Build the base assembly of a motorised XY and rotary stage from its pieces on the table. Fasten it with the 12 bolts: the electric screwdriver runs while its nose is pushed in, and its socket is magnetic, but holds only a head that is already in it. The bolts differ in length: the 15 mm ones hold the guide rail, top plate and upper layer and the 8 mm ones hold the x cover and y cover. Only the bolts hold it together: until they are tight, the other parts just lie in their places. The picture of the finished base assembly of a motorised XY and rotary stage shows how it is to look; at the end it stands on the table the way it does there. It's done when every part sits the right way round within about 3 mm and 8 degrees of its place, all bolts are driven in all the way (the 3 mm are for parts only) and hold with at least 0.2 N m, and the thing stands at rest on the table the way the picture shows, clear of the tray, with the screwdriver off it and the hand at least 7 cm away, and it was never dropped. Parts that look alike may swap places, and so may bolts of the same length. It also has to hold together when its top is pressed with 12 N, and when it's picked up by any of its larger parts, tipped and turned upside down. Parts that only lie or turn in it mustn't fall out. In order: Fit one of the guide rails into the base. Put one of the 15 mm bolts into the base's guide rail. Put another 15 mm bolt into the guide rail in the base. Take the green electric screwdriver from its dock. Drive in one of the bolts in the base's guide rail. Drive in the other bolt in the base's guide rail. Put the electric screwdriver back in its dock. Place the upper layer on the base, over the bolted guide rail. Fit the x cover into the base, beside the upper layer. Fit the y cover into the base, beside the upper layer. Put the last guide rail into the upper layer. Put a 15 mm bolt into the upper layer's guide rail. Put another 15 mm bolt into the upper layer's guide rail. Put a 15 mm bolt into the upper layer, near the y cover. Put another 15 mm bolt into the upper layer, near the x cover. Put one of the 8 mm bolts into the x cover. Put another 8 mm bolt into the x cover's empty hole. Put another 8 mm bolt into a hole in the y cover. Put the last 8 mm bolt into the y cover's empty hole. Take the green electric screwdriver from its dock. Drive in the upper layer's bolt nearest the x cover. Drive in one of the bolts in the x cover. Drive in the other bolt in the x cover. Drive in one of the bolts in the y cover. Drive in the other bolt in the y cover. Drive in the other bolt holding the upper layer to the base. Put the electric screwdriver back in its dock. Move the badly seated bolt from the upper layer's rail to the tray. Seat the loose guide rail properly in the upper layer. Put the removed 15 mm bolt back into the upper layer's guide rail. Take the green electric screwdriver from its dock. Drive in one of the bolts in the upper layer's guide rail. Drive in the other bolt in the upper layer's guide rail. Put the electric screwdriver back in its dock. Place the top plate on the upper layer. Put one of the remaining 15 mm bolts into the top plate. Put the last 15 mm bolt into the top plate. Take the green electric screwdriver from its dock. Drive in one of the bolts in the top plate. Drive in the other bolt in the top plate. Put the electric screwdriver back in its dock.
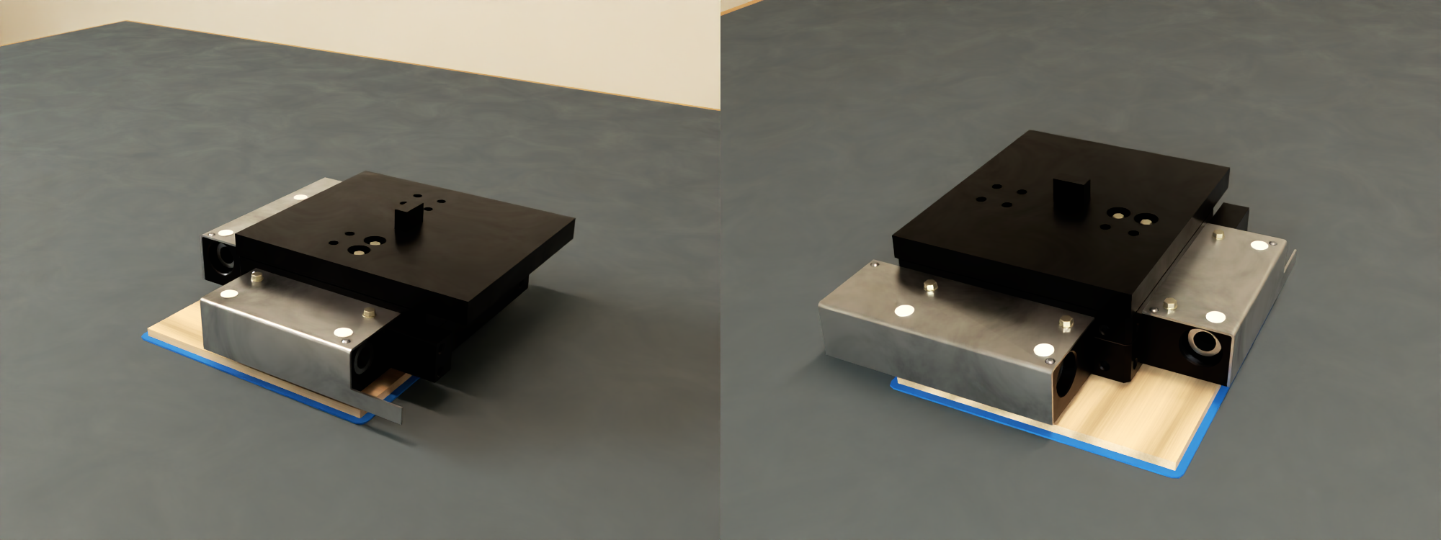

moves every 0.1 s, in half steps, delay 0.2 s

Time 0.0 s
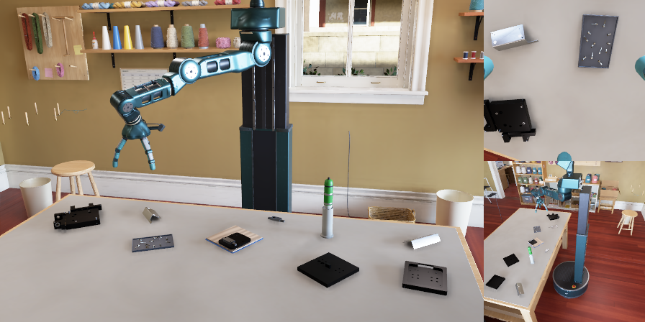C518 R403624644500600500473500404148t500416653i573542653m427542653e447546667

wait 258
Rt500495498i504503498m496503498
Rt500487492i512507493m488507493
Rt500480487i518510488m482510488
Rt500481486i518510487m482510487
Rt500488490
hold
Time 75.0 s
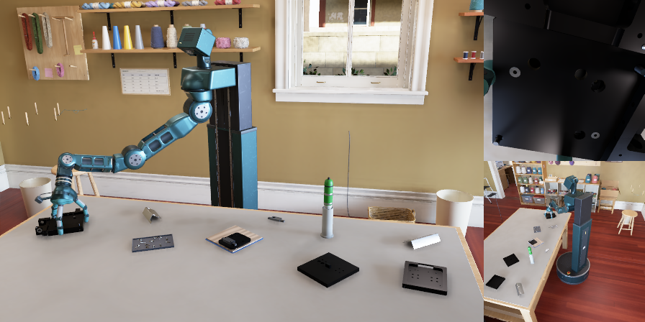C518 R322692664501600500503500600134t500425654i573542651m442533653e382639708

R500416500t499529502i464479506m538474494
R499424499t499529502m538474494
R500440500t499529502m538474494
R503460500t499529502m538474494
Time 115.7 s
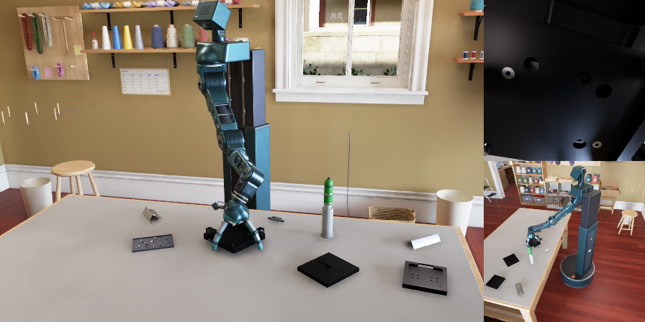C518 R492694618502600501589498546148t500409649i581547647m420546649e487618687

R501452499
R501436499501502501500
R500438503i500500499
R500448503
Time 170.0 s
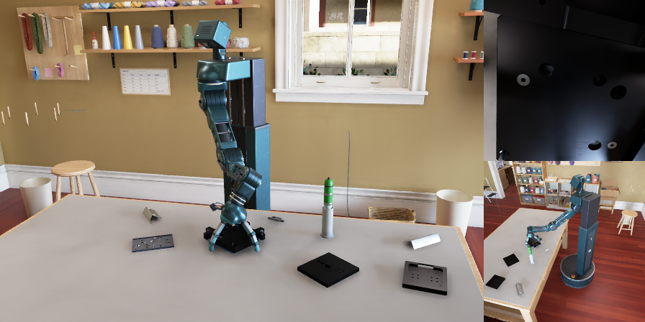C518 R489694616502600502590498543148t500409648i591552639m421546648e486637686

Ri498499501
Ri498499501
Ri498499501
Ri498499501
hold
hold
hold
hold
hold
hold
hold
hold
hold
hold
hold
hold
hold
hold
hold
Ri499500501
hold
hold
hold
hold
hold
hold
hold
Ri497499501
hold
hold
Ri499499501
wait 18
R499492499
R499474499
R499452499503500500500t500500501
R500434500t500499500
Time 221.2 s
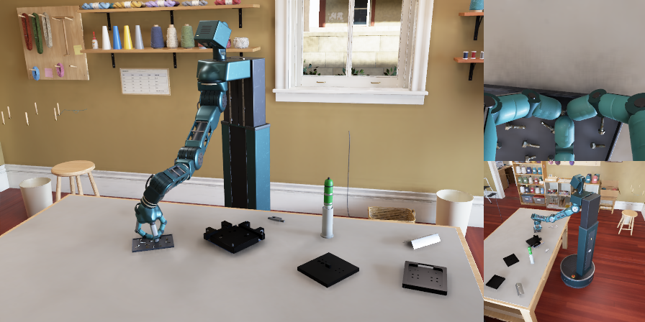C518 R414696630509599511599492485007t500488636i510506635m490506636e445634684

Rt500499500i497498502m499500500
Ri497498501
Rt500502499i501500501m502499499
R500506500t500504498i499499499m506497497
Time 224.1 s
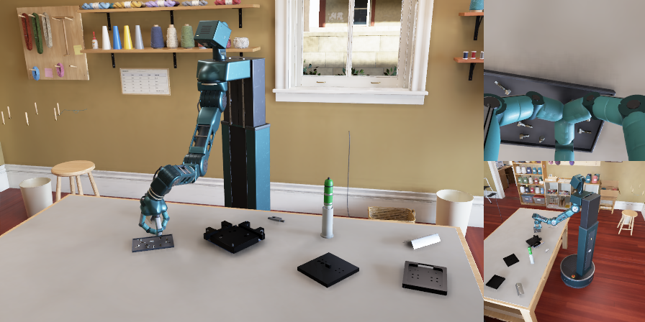C518 R418691631501600500599499488000t500491636i506503635m492505637e450645691

R529504506478494517500
R519514507485496510500
R514524507491498505500
R505522506
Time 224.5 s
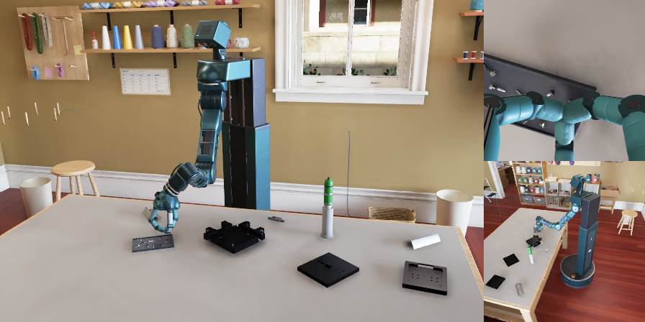C518 R424691632488598482599511493000t500491636i506503635m492505637e458658703

R504516504
R503508503
R504504504
R504500504
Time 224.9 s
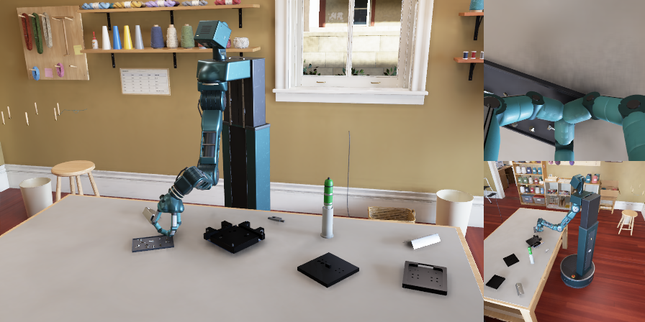C518 R426694633486596478599513493000t500491636i506503635m492505637e460661707

R502500506i497498497
R502498506
R501496504
R503496503506500498500
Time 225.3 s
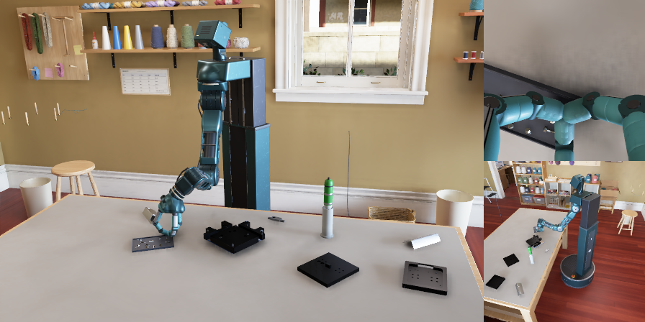C518 R427695634486596478599513493000t500491636i506503635m492505637e460661708

R501496501510500494500
R501496501513500491500
R501496504515500490500
R503496503515500490500i497497497
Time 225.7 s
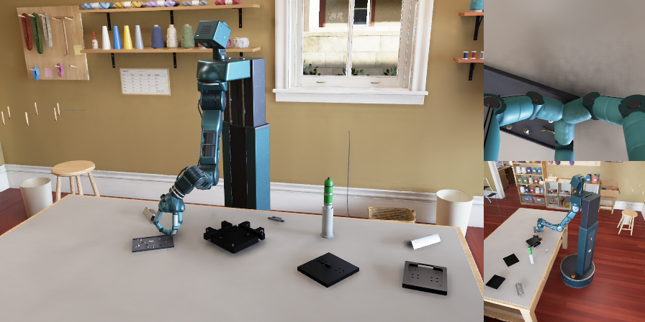C518 R427694634488597481599511494000t500491636i506503635m492505637e460660706

R503496503516500491500i497497497
R502498506516500491500i496497496
R502498506515500490500t500503499i496497496
R502498506512500492500i496497496
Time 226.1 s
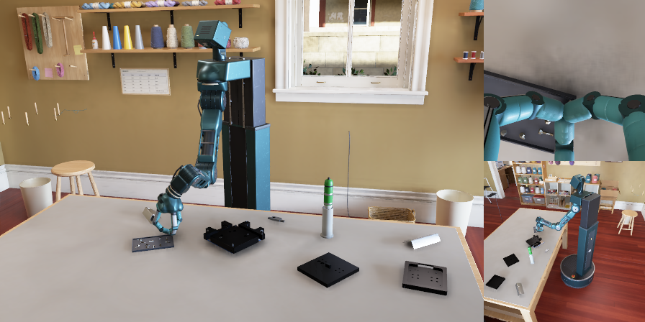C518 R428693635494599492600505494001t500491636i506504636m492505637e458656701

R504500504i496497495m504498498
R503500503501500499500i496497495m504498498
R501500501i495496495m503499499
Rt500502499i495496495m503499499
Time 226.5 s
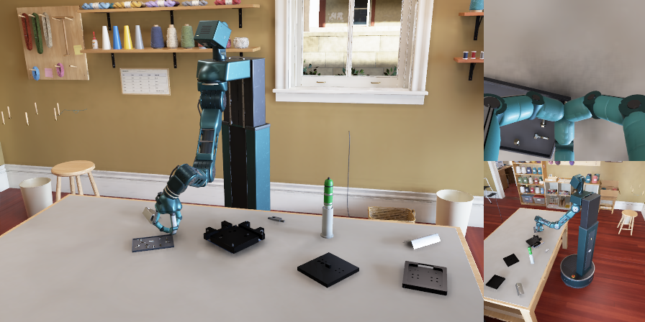C518 R428693637499600500600501495001t500491637i507504636m492504636e457654698

Rm503499499
Rm503499499
Rt500501499i496497496m502500500
Ri497498496m502500500
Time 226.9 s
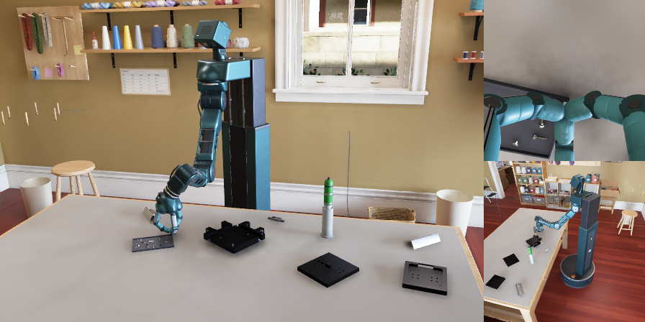C518 R429693637500600500600500495001t500491636i507504636m492504636e457654698

Ri498498497m501500500
hold
Ri498499498
hold
Rt500501500i499499499
Rt500501500i500500499
Rt500499500i501500500m499500500
Rt500498500i501501500m499501500
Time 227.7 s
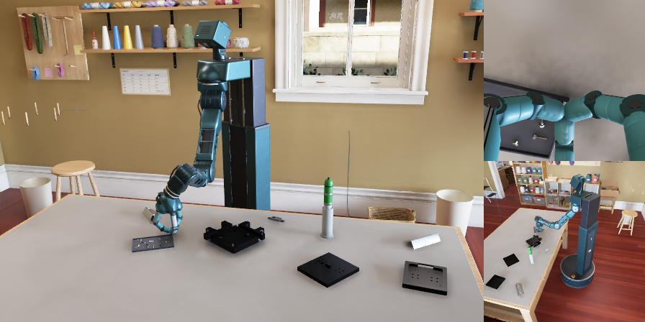C518 R429693637500600500600500495001t500491636i507504636m492504636e457654698

Rt500499500i500500499
Rt500499500i501501500
Rt500499500i502501500m499501500
hold
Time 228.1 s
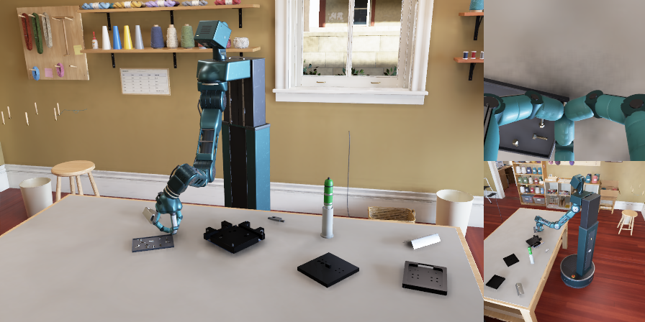C518 R429693637500600500600500495003t500490636i508505636m492505636e457654698

Rt500499500
hold
hold
hold
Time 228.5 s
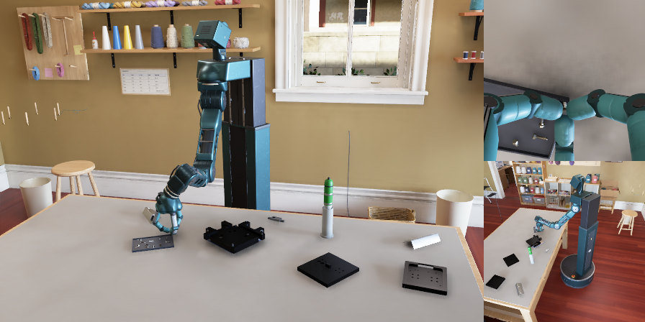C518 R429693637500600500600500495006t500489637i510506636m491505636e457654698

R500502500
R500504500
R500506500m499500501
hold
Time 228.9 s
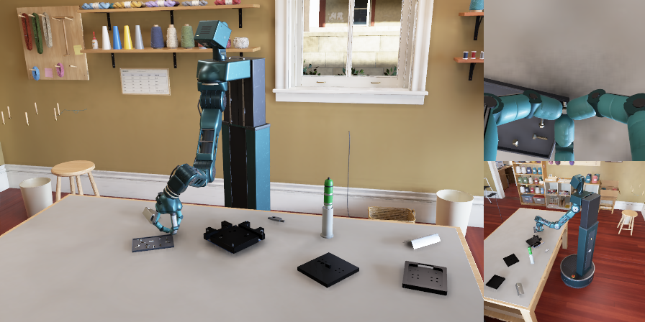C518 R429693637500600500600500495006t500488637i510506636m491505636e457654698

hold
hold
hold
hold
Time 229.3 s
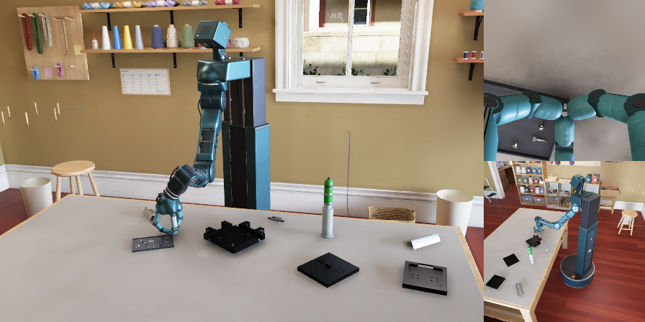C518 R429694637500600500600500495006t500488636i510506636m490506637e457654699

hold
Rt500504500i496498500m504498500
Rt500505500m505497500
Rt500505500i496498500
Rt500501499i498499498m502499498
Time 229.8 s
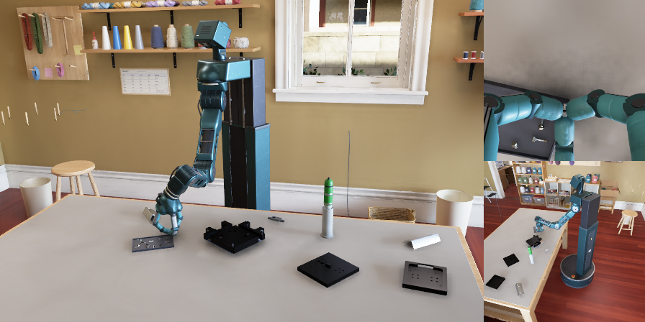C518 R429694637500600500600500495003t500490637i509505637m491505637e457654699

Rt500502497i495497495m504497495
hold
Rt500504497i494497496m505497496
Rm506497497
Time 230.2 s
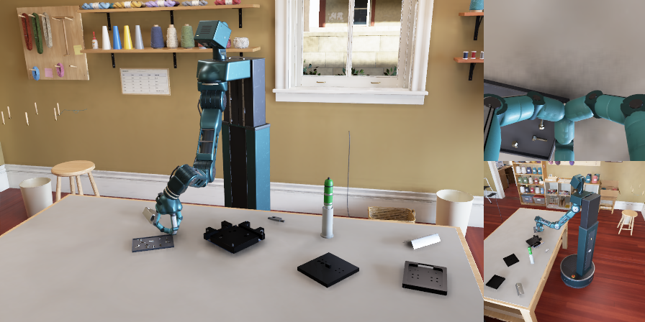C518 R429694637500600500600500495001t500491636i508505636m493504636e457654699

R500498500t500504498
R500496500
R499494499i496497498
R497492497i497498498m504498497
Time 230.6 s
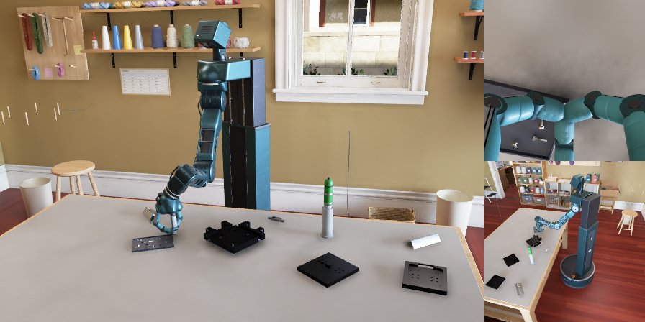C518 R429693637500600499600500495000t500491636i507504635m493504636e457654699

R497488497
R497486497
R497488497
hold
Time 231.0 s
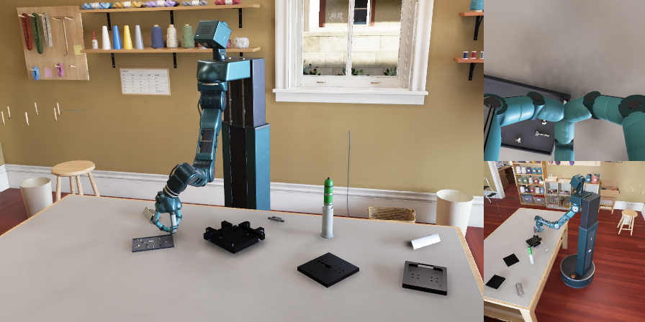C518 R428692636500600500600500495000t500492636i506504636m493504637e457653698

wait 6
R501498499
R503482500501498499500t500503498
R508464501501496499500i498499498m503498498
R534458496500486500500t500502499
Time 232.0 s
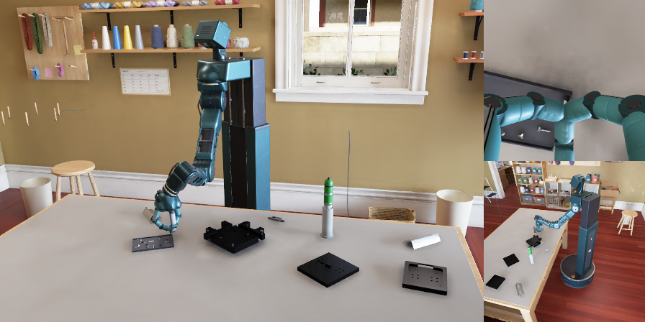C518 R428690636500600500600500495000t500492636i506504636m493504637e456653697

R566464493500476500500i499499499
R590474490500468500500m502499499
R600480489500464500500
R603486489500462500500
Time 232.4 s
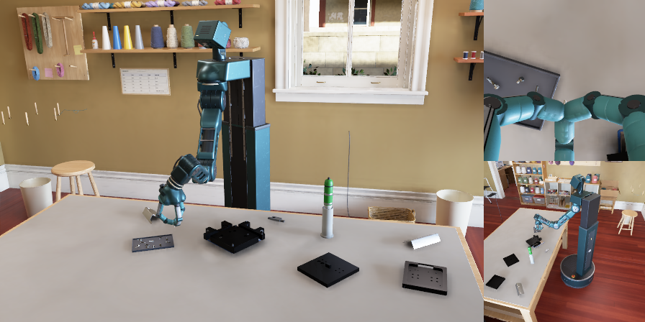C518 R435683635500600500600500504000t500491636i507504636m493504637e459652696

R604486488501460499500
R601486488501460499500
R601486488500462500500
R601486488500462500500
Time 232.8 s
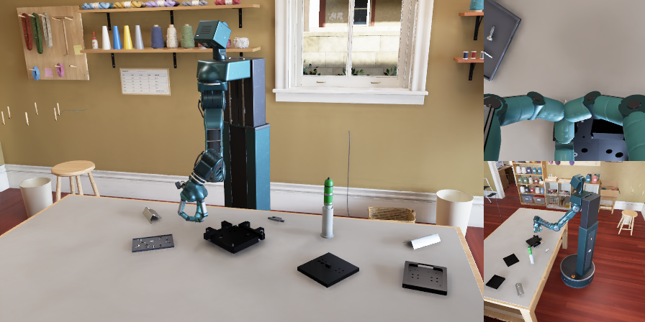C518 R456680633500600500595500530000t500491636i507504636m493504637e469653696

R601486488500462500500
R594490489501466499500i499500499
R583496491500470497500
R556514493499480499500
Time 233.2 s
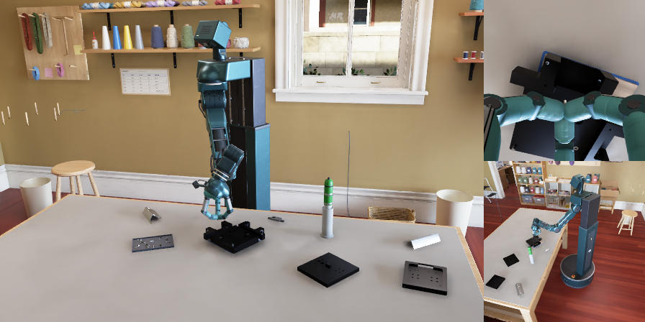C518 R476677630499600501584500555000t500491636i507504636m493504637e479651696

R530532498499488499500
R508542501
R501538499m501499499
R499526499500500500500
